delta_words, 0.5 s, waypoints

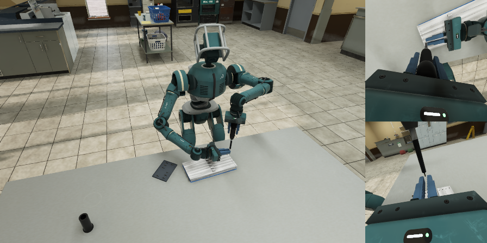R 276 902 982, 95 14 27, 28 -1 -96, 7. L 289 753 986, 0 100 0, -97 0 24, 35. Base. Camera 999, 0 57 82, 100 0 0

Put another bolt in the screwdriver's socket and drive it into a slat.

R left 46 down 6 near 8 tipnear 2 tipleft 9 close 7 L right 2 down 35 away 25 tipaway 0 close 35 B500500500
